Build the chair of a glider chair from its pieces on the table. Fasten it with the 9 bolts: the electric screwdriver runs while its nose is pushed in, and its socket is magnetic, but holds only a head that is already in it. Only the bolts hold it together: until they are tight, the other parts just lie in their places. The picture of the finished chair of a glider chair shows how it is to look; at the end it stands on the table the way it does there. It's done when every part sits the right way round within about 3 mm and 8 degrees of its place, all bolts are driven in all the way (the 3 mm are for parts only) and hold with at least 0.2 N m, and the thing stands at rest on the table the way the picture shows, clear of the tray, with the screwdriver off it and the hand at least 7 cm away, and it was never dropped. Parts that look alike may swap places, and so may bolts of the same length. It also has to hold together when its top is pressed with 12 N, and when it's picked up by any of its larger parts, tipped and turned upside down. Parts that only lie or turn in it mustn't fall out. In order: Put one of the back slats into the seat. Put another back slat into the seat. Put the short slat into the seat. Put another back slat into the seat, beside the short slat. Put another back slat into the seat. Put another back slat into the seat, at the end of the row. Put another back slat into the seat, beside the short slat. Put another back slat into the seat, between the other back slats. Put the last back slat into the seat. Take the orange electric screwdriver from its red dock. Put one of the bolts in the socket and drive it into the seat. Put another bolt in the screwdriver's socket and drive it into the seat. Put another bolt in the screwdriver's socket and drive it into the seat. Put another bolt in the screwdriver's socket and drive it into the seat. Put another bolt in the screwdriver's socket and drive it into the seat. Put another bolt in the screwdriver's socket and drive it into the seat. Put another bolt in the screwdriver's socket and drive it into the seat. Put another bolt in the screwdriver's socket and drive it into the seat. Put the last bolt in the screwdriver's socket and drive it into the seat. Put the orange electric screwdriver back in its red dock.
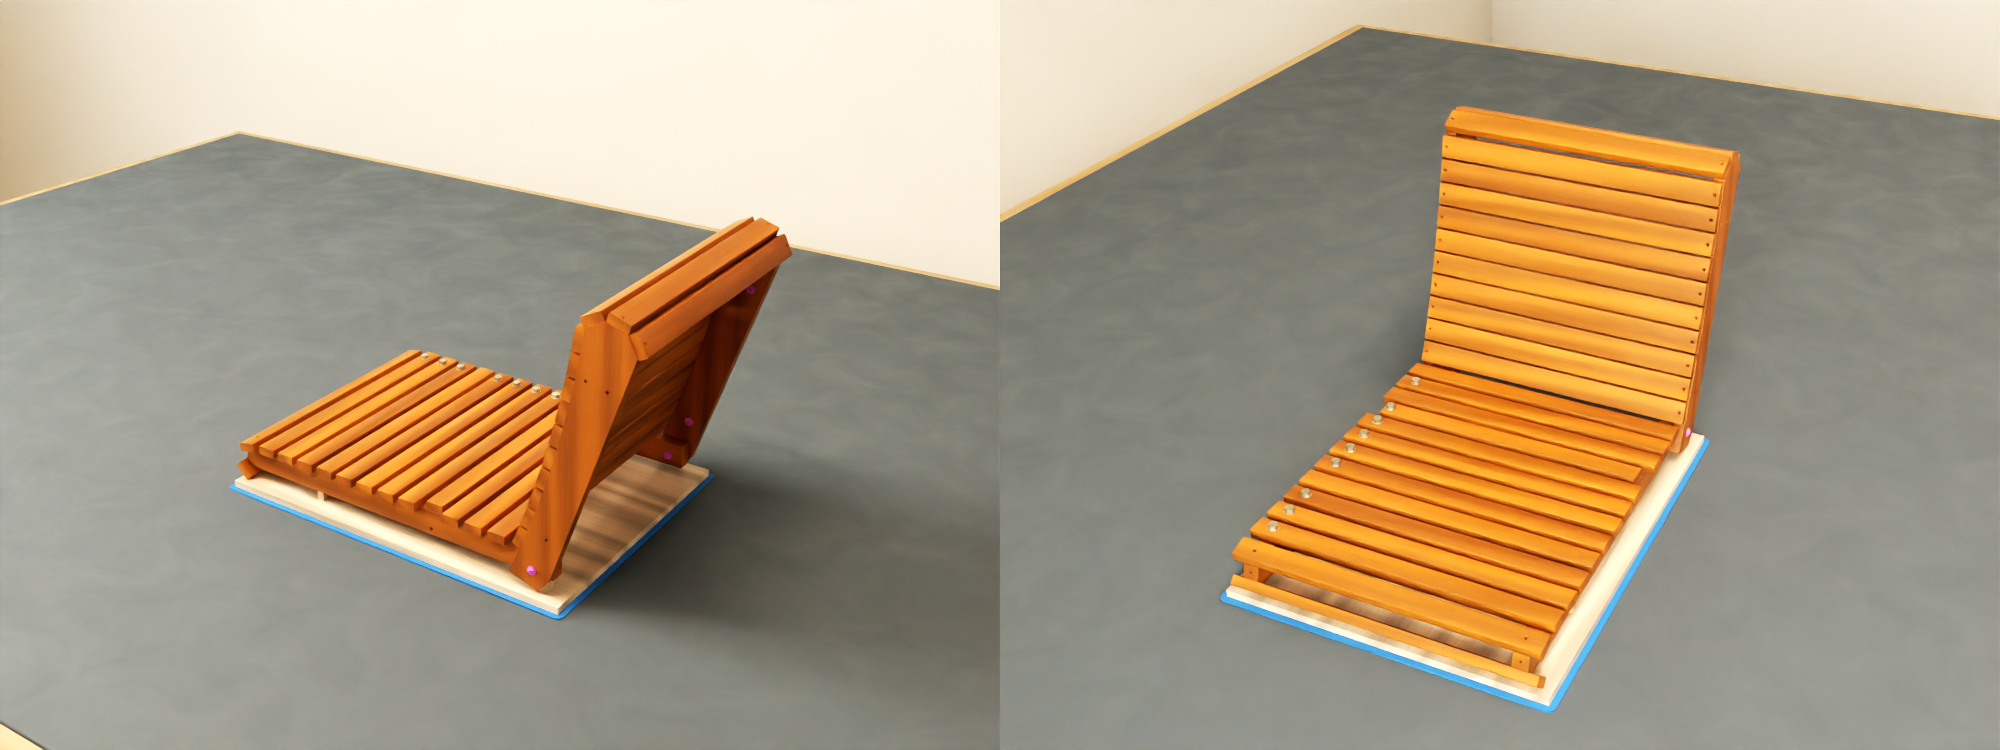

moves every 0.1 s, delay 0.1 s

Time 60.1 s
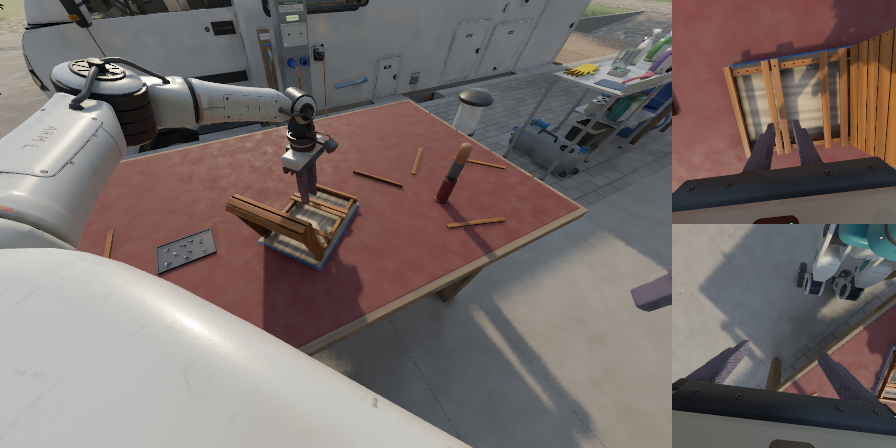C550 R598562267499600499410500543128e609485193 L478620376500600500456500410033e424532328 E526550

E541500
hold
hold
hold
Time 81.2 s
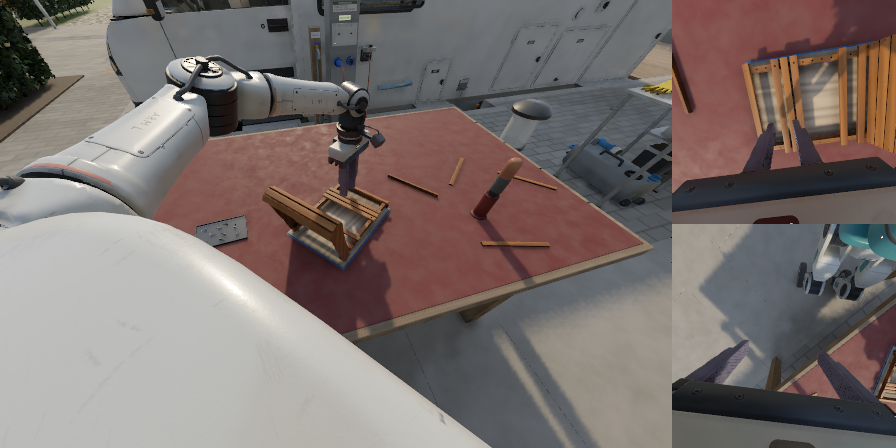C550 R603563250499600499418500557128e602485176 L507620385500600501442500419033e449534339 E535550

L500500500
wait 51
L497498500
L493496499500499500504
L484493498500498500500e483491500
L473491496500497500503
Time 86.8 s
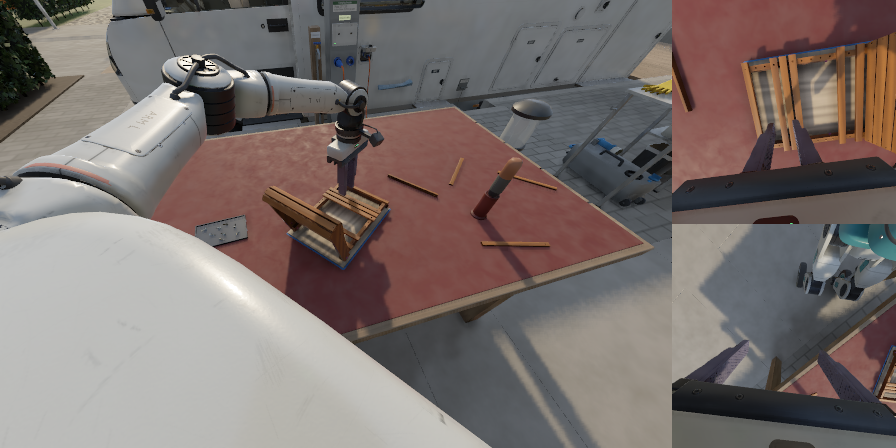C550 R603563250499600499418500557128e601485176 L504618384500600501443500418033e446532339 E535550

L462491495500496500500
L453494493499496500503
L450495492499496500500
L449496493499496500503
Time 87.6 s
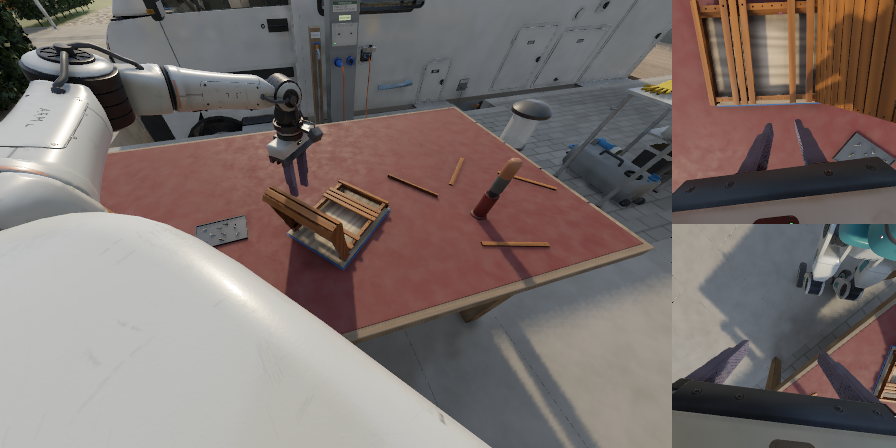C550 R603563250499600499418500557128e602485176 L464614379500600501453501412041e407530329 E535550

L448501493499496500500
L448502492500496501503
L448502492500496501500
L447501494499495500500
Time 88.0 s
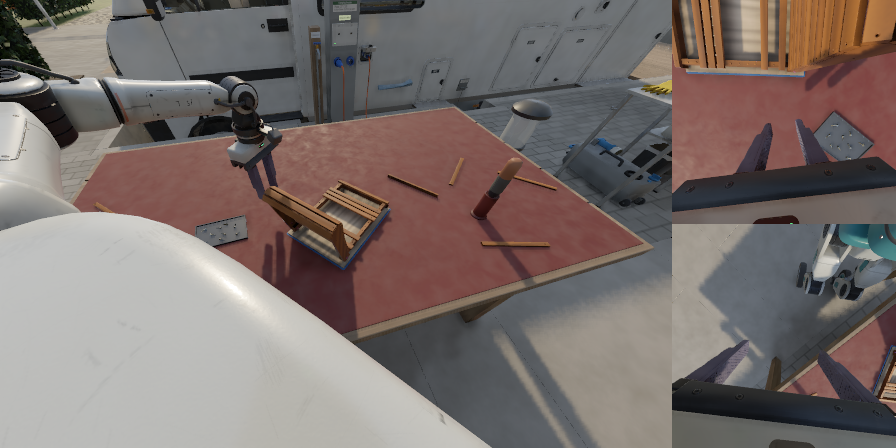C550 R603563250499600499418500557128e602485176 L442615375500600501459501409044e392533318 E535550

L448501494499495500500
L448502494500496501500
L448502493500496501500e480512474
L447501493500495500500
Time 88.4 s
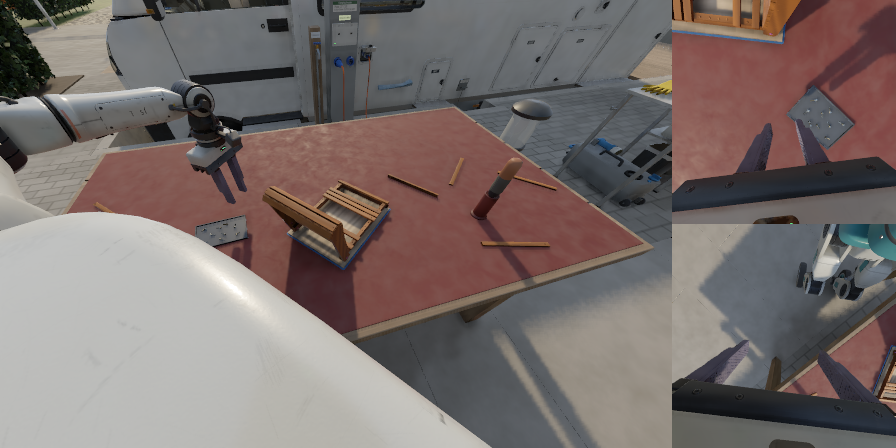C550 R603563250499600499418500557128e601486175 L419615373500600500465500406044e382537306 E535550

L446501494500495500500
L446502494500496501500e489508480
L448503494500496501500
L450503494500496500500
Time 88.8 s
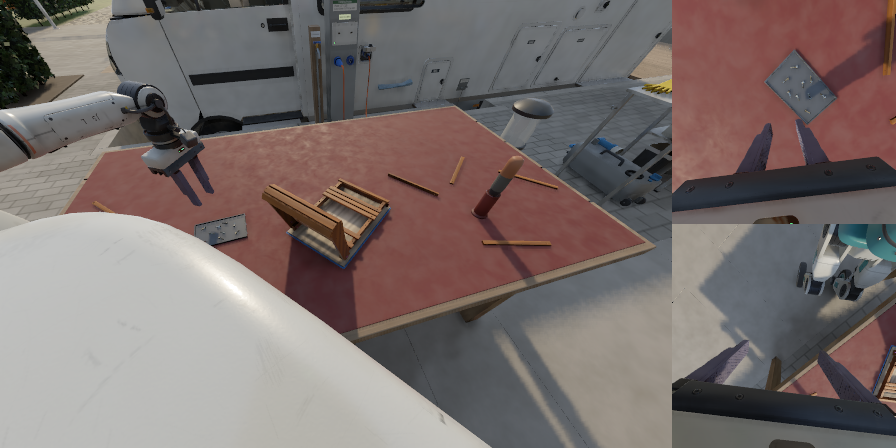C550 R603561250499600500418500557128e601485175 L396615370500600500471500404044e376540296 E535550

L449503494500496501500
L448503494500495501500e497505492
L448502494500495501500
L450503494500496500500
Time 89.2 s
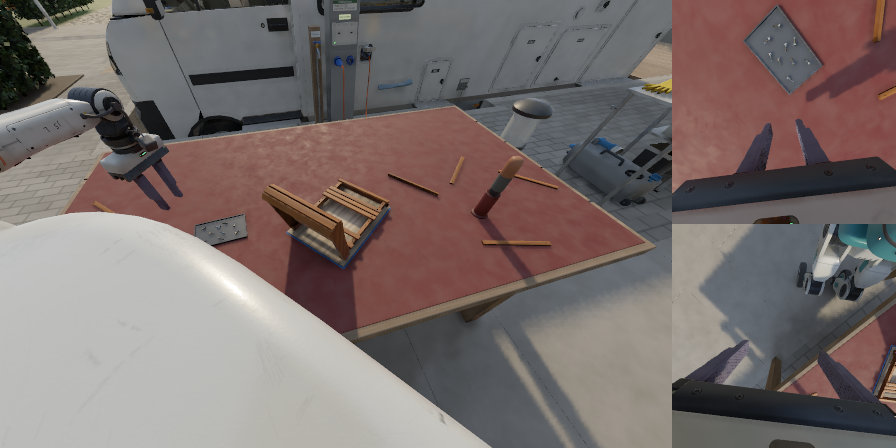C550 R603563250499600499418500557128e602485176 L373617367501600500478500402044e375543292 E535550

L452503493500496501500
L458502495500496501500
L468501496500497501500
L479501498500498501500e502502504
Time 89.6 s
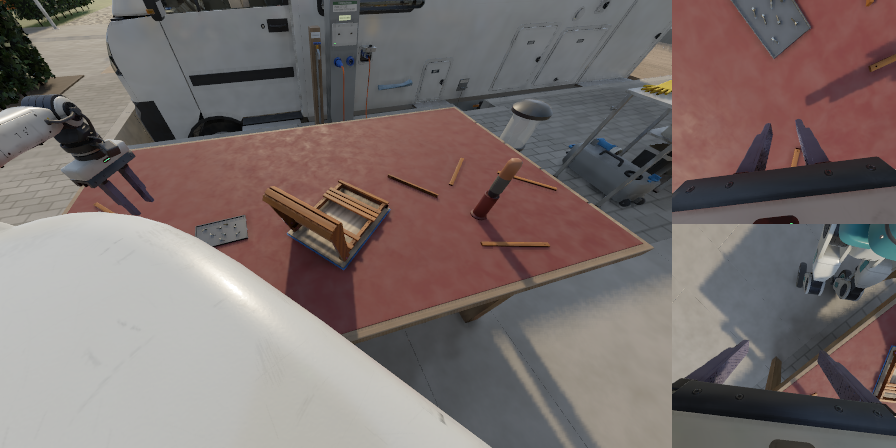C550 R603563250499600499418500557128e602485176 L355618364501600500483500401044e375542293 E535550

L489500500
hold
hold
L500500500
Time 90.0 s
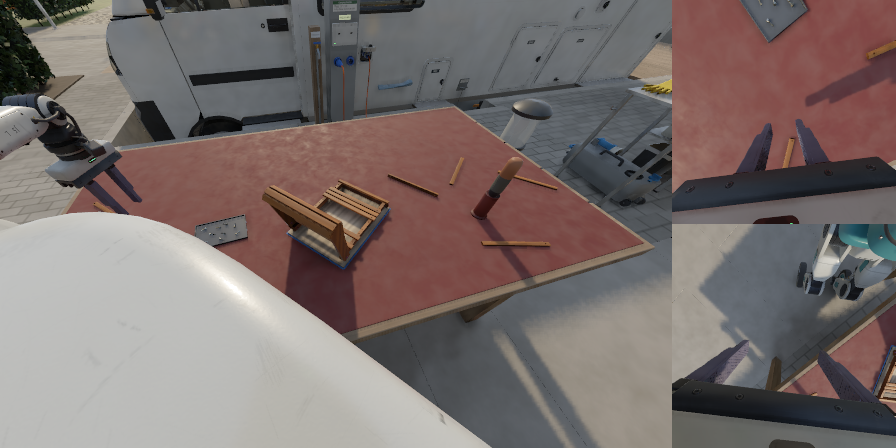C550 R603562250499600499418500557128e601485175 L350618364500600500485500401044e375542294 E535550

hold
hold
hold
R500500498 L502500502 B500500494
R502500494500502500500 L508500508500502500500 B500500483
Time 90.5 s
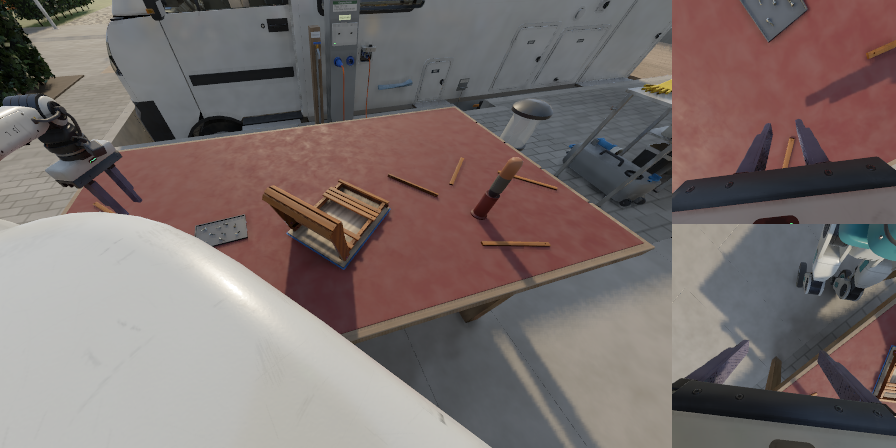C550 R603562250499600499418500557128e601485176 L350618364500600500485500401044e375542294 E535550

R504500487500504500500 L518499516500504500500 B500500470
R506500481500505500500 L525499521500505500500 B500500458
R506500479500505500500 L528500523500505500500 B500500448
R504500480500504500500 L527500522500504501500 B500500440
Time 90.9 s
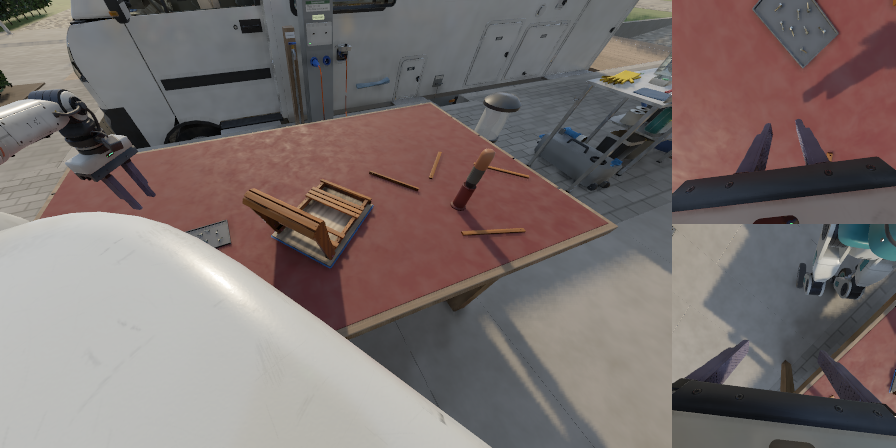C550 R605562243499600500422499562128e602489168 L359618372500600500479500402044e379539301 E535550

R503500482500504500500 L524500519500504500500 B500500433
R503500485499504500500 L520499515500504500500 B500500428
R502500488499503500500 L516499512500503500500 B500500424
R501500491 L512500509501502500500 B500500423
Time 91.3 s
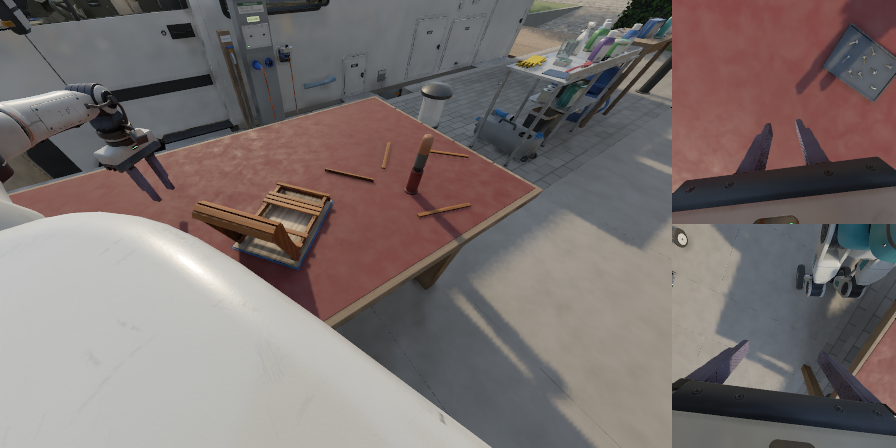C550 R606562237499600500425499566128e603492165 L367618379500600499474499404044e380537303 E535550

R501500495500501500500 L507500505 B500500425
R500500499 L501500501 B500500428
R499500503499500499500 L495500497 B500500433
R499500507499498499500 L490500493500499500500 B500500440
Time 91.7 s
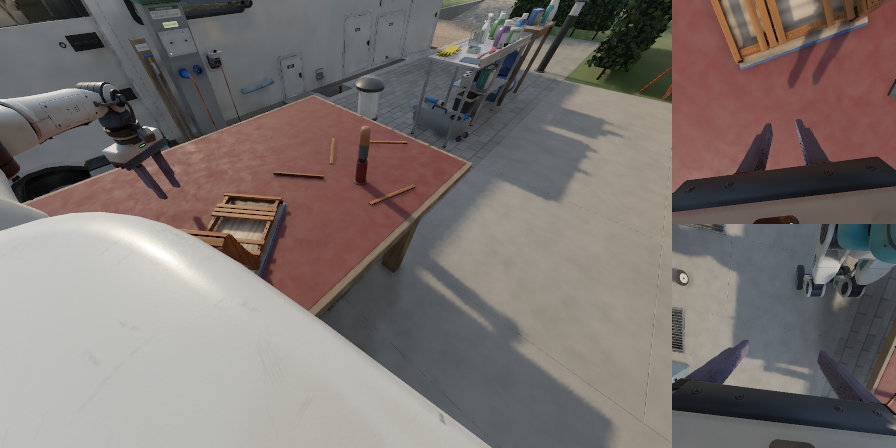C550 R606562235499600500426499567128e603494162 L370618381499600500473500404044e381537306 E535550

R498500510500497500500 L485500489500497500500 B500500449
R497500513500497500500 L481500486500496500500 B500500459
R497500517500496500500 L477500483500496499500 B500500470
R496499520500495500500 L474501480500496500500 B500500482
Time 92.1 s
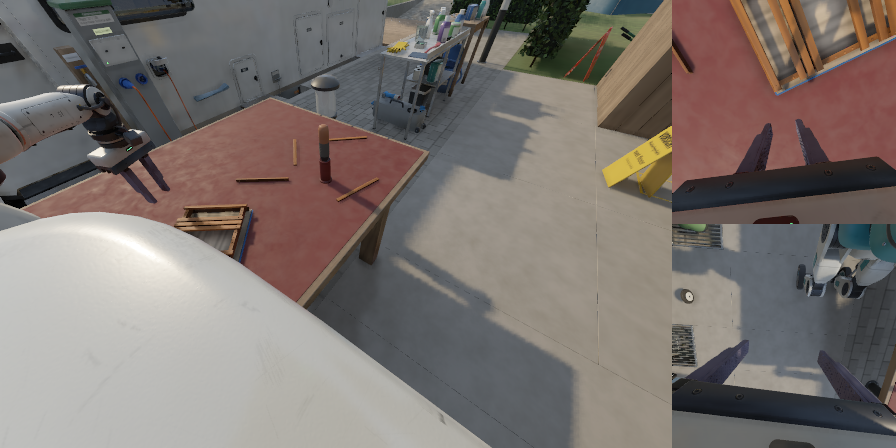C550 R605562240499600500423500564128e602491165 L363617375499600500477500403044e380538303 E535550

R495499521500495500500 L473501477500495500500e489509480
R495500520500495500500 L474501477500495500500
R496500515500496500500 L480501482500496500500
R498500509 L488500489500498500500
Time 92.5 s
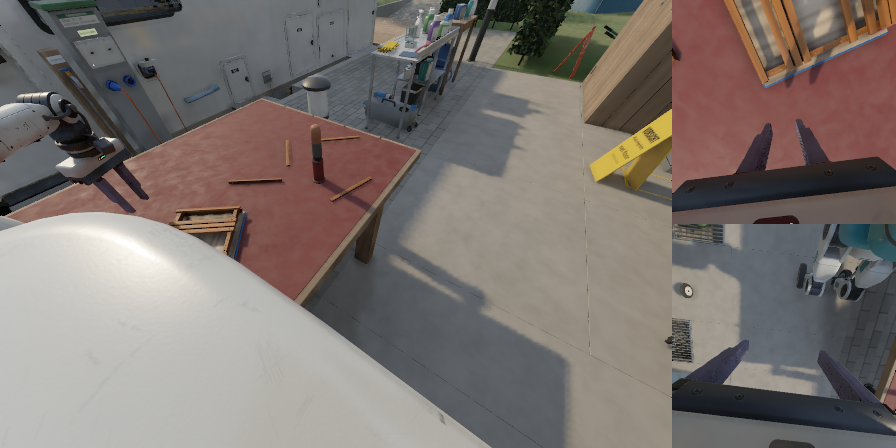C550 R603562249499600499418500558128e602486173 L352618366500600500484500401044e377541296 E535550

L496499496500499500500
hold
R499500501 L499500500
hold
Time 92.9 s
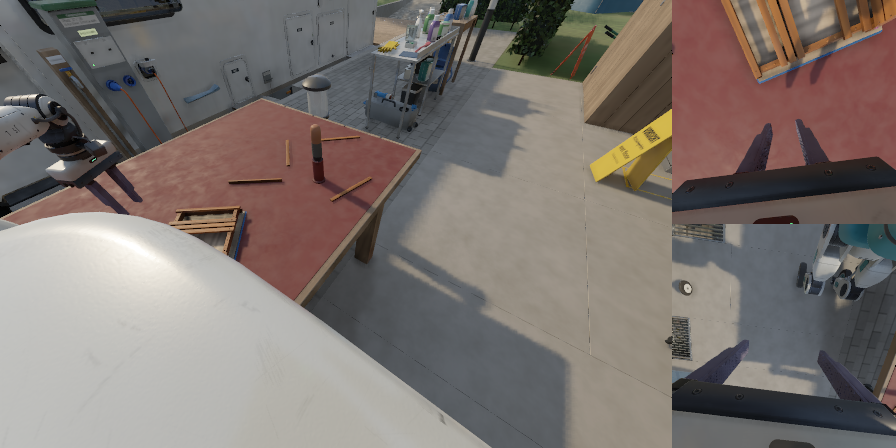C550 R603562250499600499418500557128e602485175 L350618364500600500485500401044e375542294 E535550

R500500500
hold
R500500500
hold
B498500500
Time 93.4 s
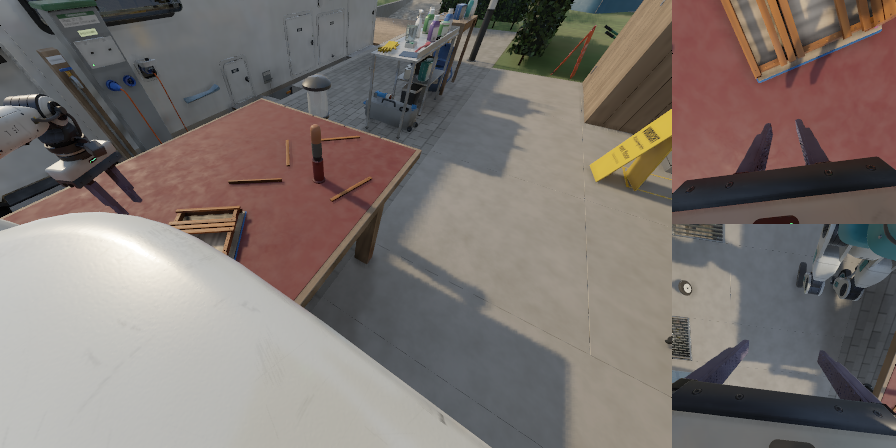C550 R603562250499600499418500557128e602485176 L349618364500600500485500401044e375541294 E535550

B491500500
B481500500
B471500500
B461500500
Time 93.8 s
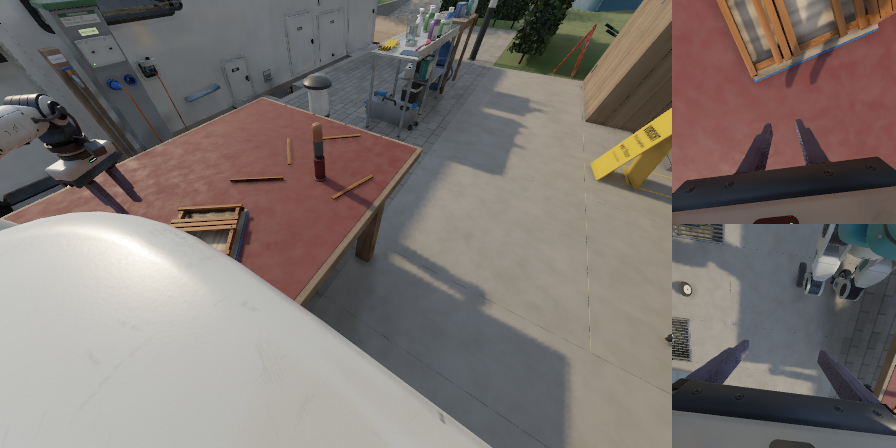C550 R603562250499600499418500557128e600485174 L349618364500600500485500401044e374541293 E535550

B453500500
B446500501
L499500499 B441500501
L499500499 B437500500
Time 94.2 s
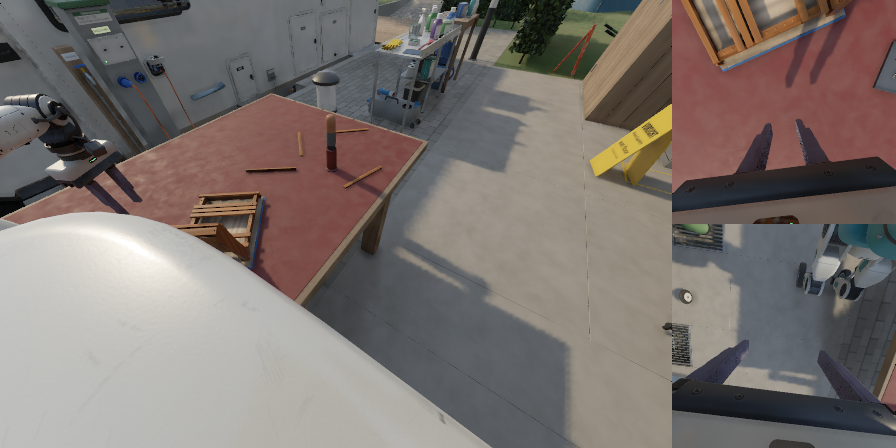C550 R603562250499600499418500557128e601485176 L349618364500600500485500401044e375541294 E535550

L500500500 B434500500
B432500500
B432500501
B434500501
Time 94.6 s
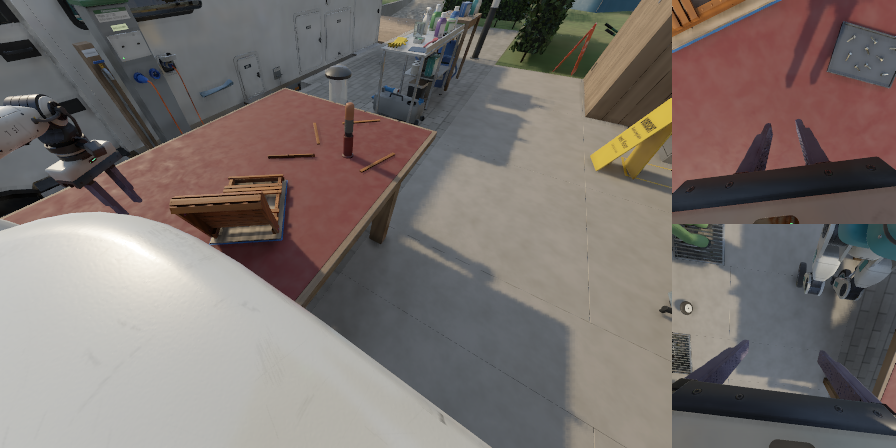C550 R603562250499600499418500557128e602485176 L349618364500600500485500401044e375541294 E535550

B437500500
B441500500
B447500500
B454500500
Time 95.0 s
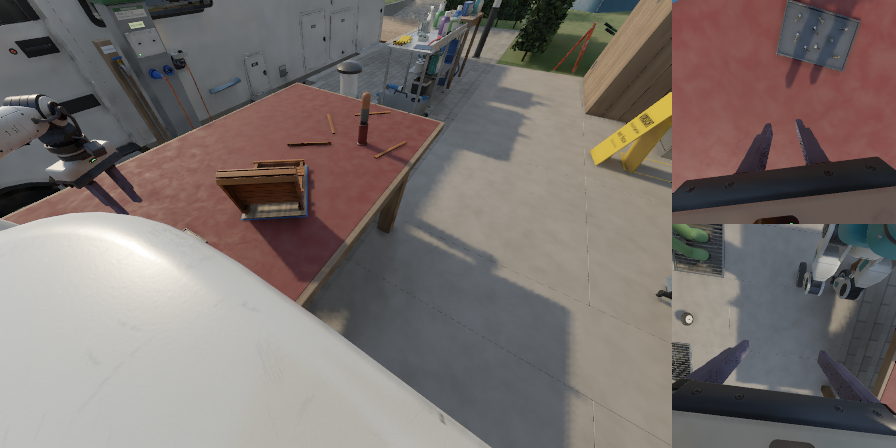C550 R603562250499600499418500557128e602485176 L349618364500600500485500401044e375541294 E535550

B463500500
B472500501
B481500501
B491500500
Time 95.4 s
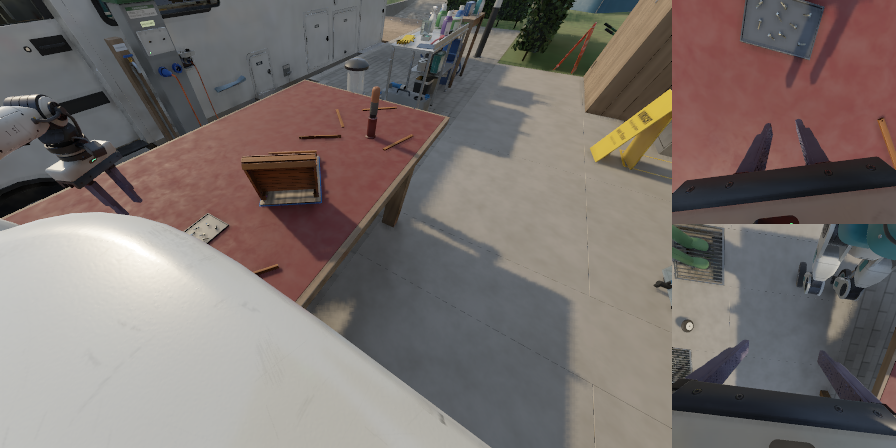C550 R603562250499600500418500557128e601485175 L349618364500600500485500401044e375542294 E535550

R500501502 L499500499 B498500505
R499501508500498500500 L492500493500498500500 B500500519
R495500516500496500500 L480500480500496500500 B500500537
R491499523500494500500 L469501469500494500500 B500500551
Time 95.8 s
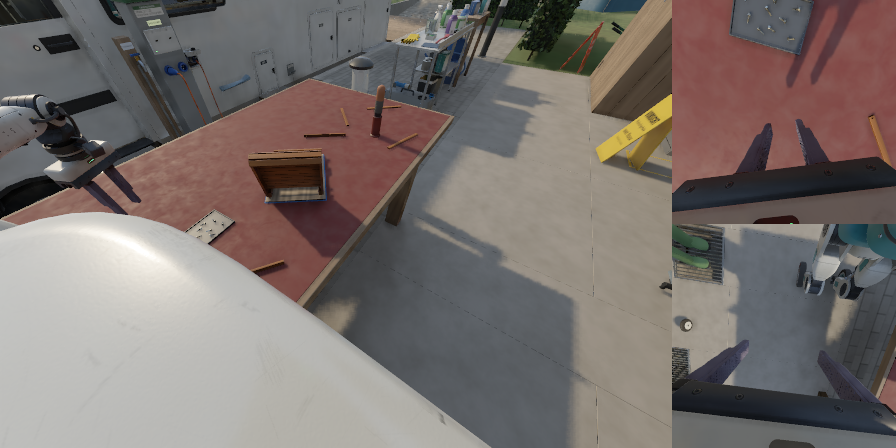C550 R602563252499600500417500556128e602484181 L347618362500600500487500401044e372542289 E535550

R490499525500494500500 L468501468500494500500 B500500561
R493500521500495500500 L475500473500495500500 B499500566
R495500514500496500500 L483500481500496500500 B499500566
B500500560
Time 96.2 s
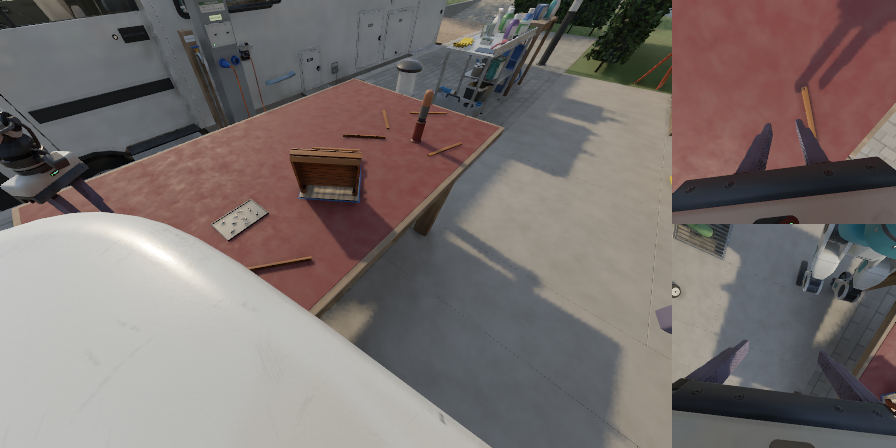C550 R599562262499600499413500549128e601481192 L335618349500600500495500400044e370542280 E535550

R501500497501501500500 L504500504500501500500 B500500549
R505501489501503500500 L515500516500503500500e503502510 B500500535
R508500480501505500500 L524499526500505500500 B500500519
R509500476500506500500 L531499532499506501500
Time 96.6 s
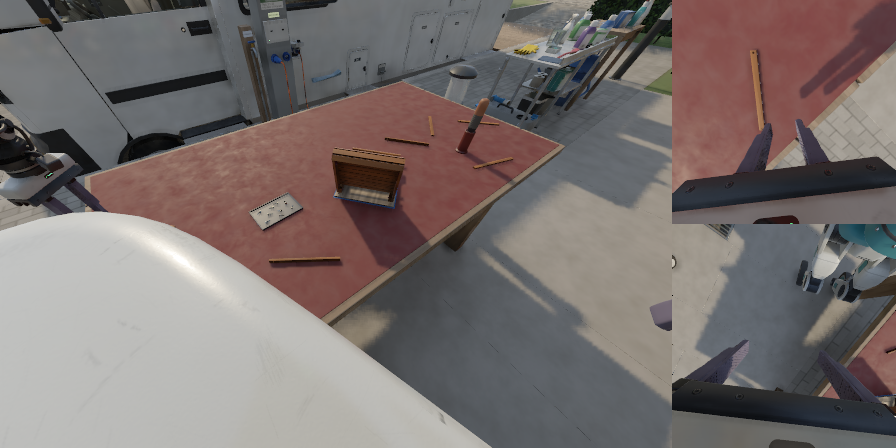C550 R600562259500600499414500551128e601483184 L338618352500600500493500400044e372542287 E535550

R508500477500506500500 L531500531499506501500
R506500482500505500500 L522500522500505500500
R503500490 L511500511
hold
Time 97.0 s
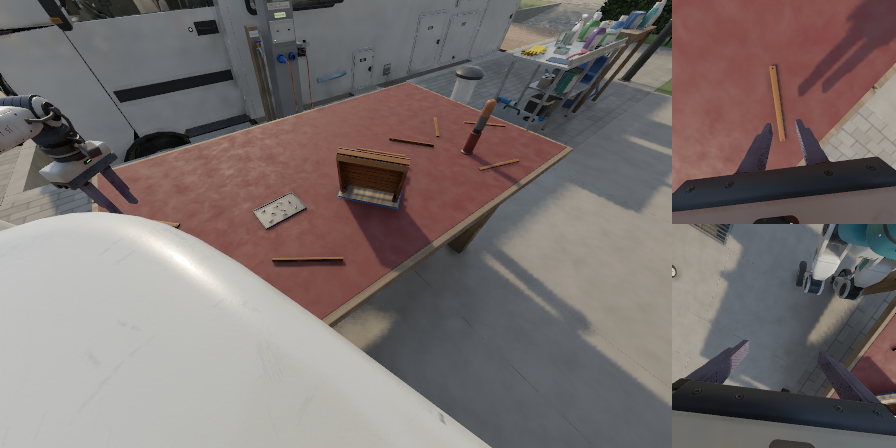C550 R602562251499600500418499557128e602485176 L348617363500600500486500401044e375540294 E535550

R500500499 L501500501
L500500500
hold
hold
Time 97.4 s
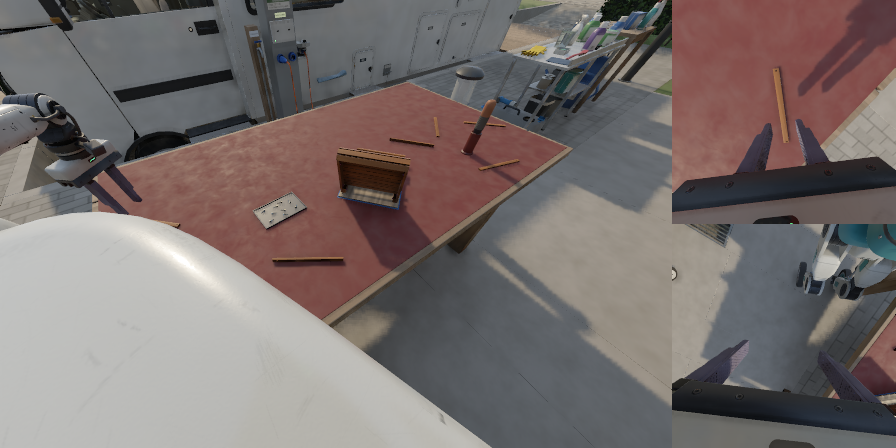C550 R603562250499600500418500557128e602485175 L349617364500600500485500401044e375540295 E535550

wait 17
L500501500
L500504501
L499509501
L498515501
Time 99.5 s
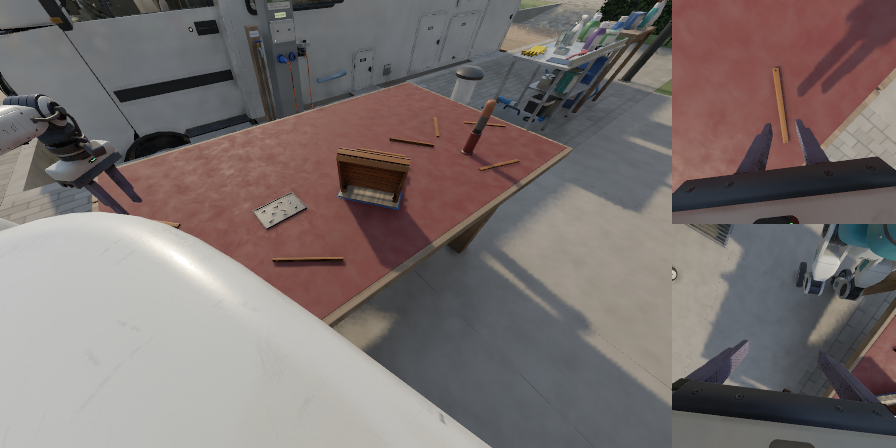C550 R603562250499600500418500557128e602485176 L349619364500600500485500401044e376540295 E535550

L497518500500501500500
L496517500
L497513500
L499508500
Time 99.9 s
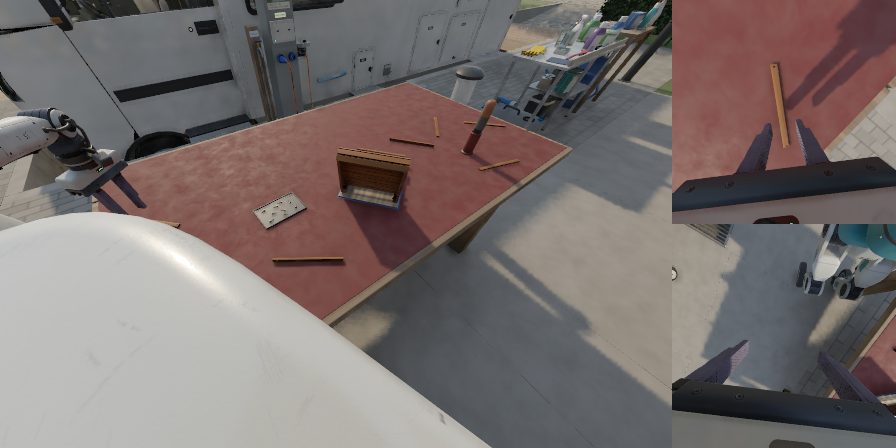C550 R603562250499600500418500557128e602485175 L348625364500600500485500401044e377540297 E535550

L499504500
hold
hold
hold
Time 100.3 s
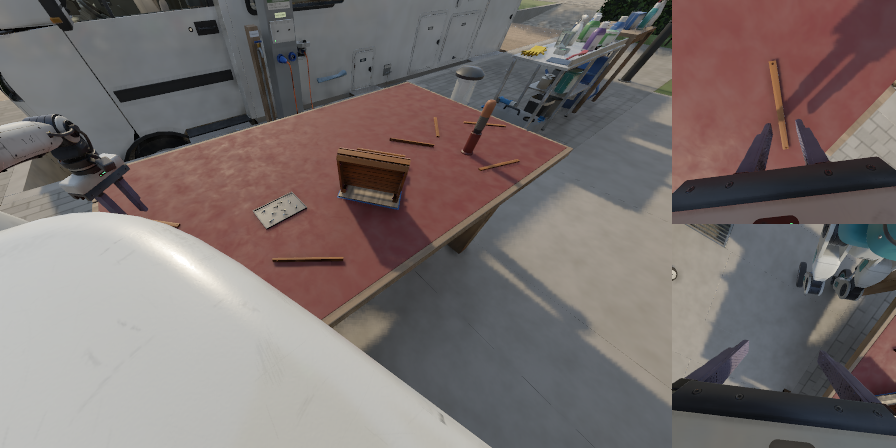C550 R603562250499600500418500557128e602485175 L348628364500600500484500401044e377540299 E535550

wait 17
L501500500500500500497
L502502500
L503503500500500500488
L506506500
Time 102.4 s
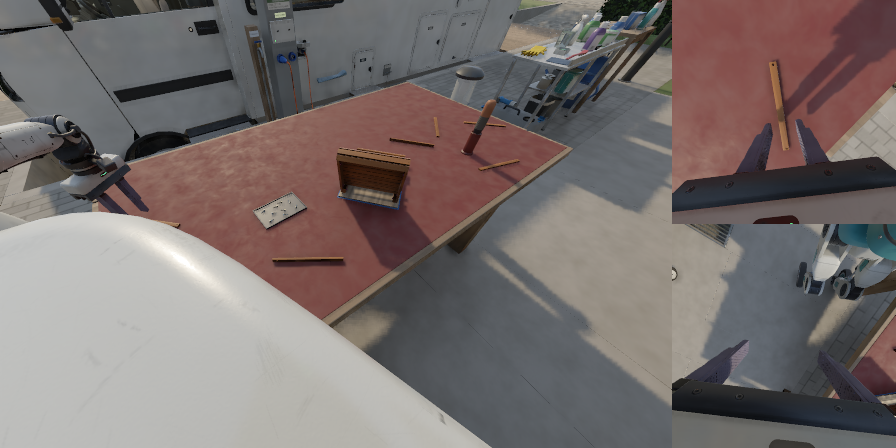C550 R603562250499600500418500557128e602485176 L348628364500600500484500401036e377540298 E535550

L509510500500501500495
L509511501
L506509501
L503507500
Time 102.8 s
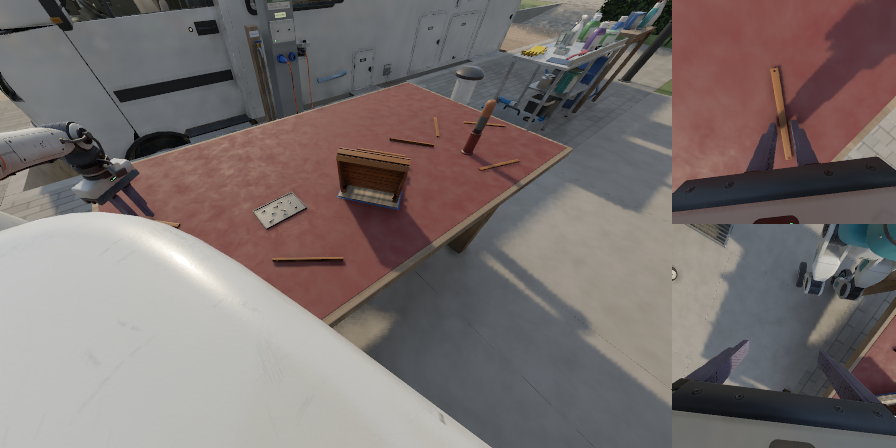C550 R603562250499600499418500557128e602485175 L352632364500600500484500401027e378540299 E535550

L501504500
hold
hold
hold
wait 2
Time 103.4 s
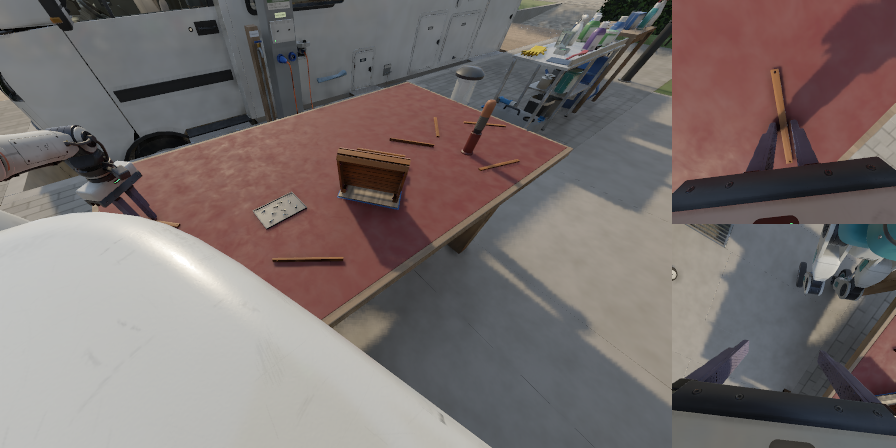C550 R603562250499600500418500557128e602485176 L352633364500600500483500401027e378540299 E535550

hold
L500500500500500500483
hold
hold
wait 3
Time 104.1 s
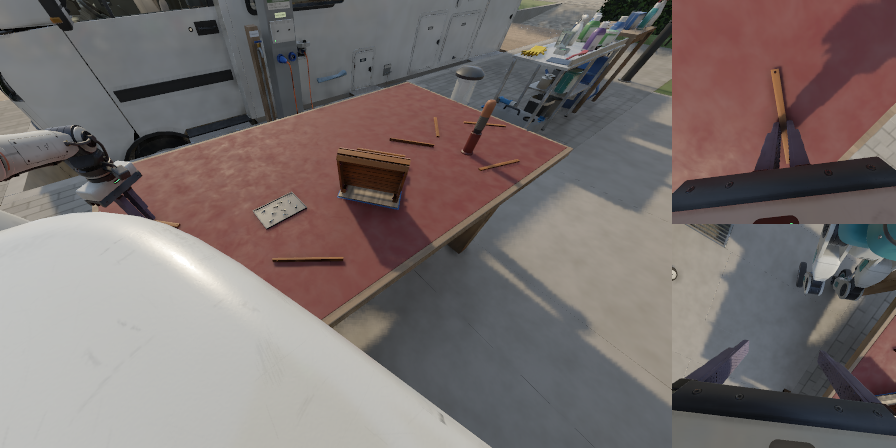C550 R603562250499600500418500557128e602485176 L352633364500600500483500401013e378540299 E535550

hold
L500500500500500500497
L500500500500500500505
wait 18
R500500499501501501500
R501499498502504502500
R502499497503507503500e499502491
R502499496504509504500
R502499495505511506500e498506483
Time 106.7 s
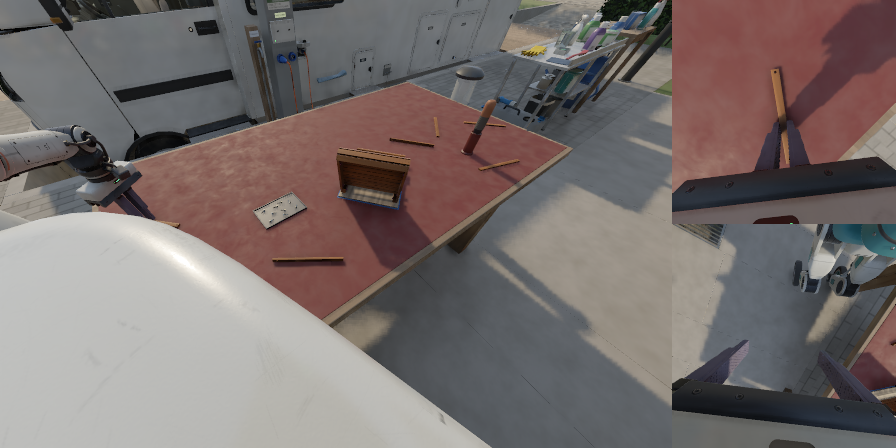C550 R603562250497600502421496562128e602486173 L352633364500600500484500401013e378540299 E535550

R502499495506514509500e497507481
R501498496507516511500e498511478
R500498497508517512500e499515475
R499498499509518514500e500518474
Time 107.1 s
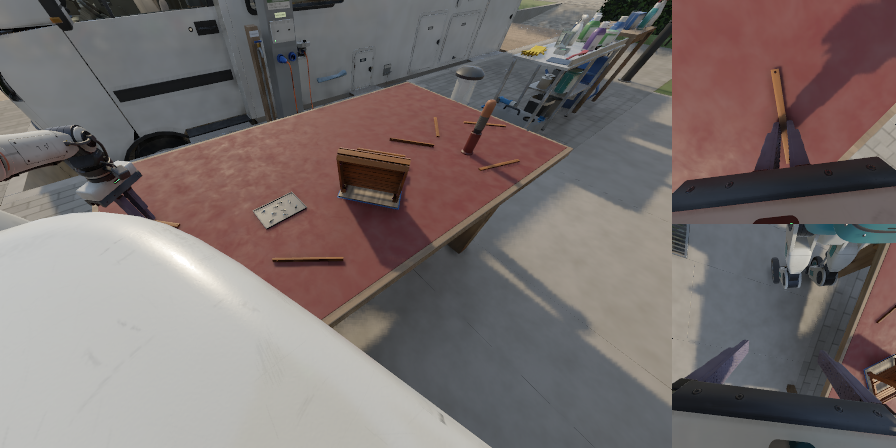C550 R604561247484598515440478577128e601492161 L352633364500600500483500401013e378540299 E535550

R497498501510519516500e500522474
R495498504510519518500e501525475
R493497508511518521500e502528478
R491496512511518523500
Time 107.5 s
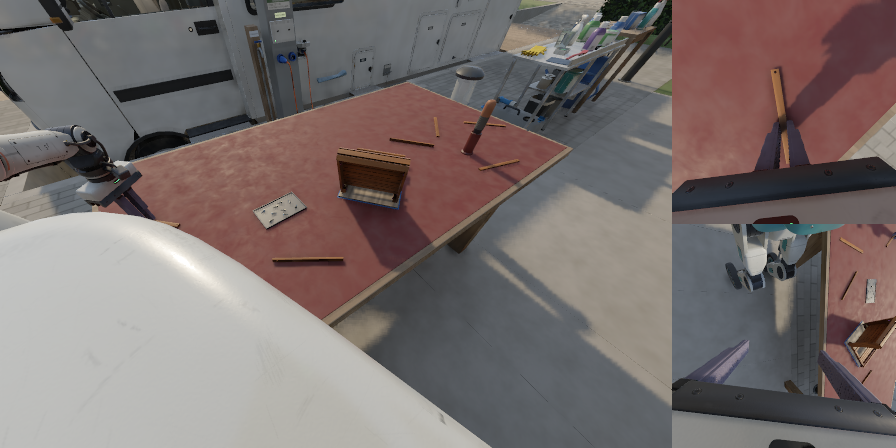C550 R602560248467587537473454584128e602503151 L352634364500600500484500401013e378540299 E535550

R489494515510517525500e505534485
R486492518509514526500e507536490
R485491521508512527500e508537496
R483489523507510528500e510536501 L500501500e499500498
